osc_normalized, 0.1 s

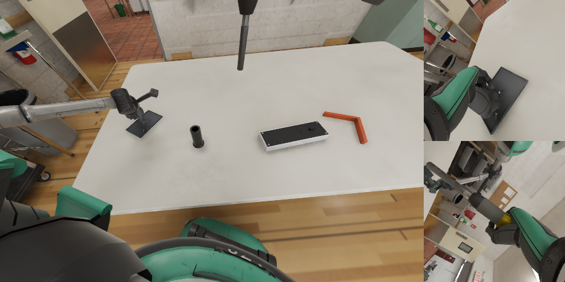R 447 124 512, 56 82 -8, -83 56 -7, 0, tips 35 61 104, 20 35 71, 5 35 71, -9 31 66, -21 29 64. L 459 506 19, 2 3 -100, -59 -81 -4, 2, tips 17 -35 106, 18 -59 108, 6 -44 74, -10 -40 66, -21 -39 59. Base. Head 20 46. Camera 145 28 487, 52 24 -82, 34 -94 -6

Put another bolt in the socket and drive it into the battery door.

[0.000, 0.000, 0.000, 0.000, 0.000, 0.000, 1.00, 0.000, 0.000, 0.000, 0.000, 0.000, 0.000, 0.000, 0.000, 0.000, 0.000, 0.000, 0.000, 0.001, 0.006, 0.000, 0.002, -0.003, -0.005, 0.000, 0.000, -0.007, 0.96, 0.000, 0.000, 0.000, 0.000, 0.000, 0.000, 0.000, 0.000, 0.000, 0.000, 0.000, 0.000, 0.000, 0.000, 0.000, 0.000, 0.000, 0.000, 0.000, 0.000]
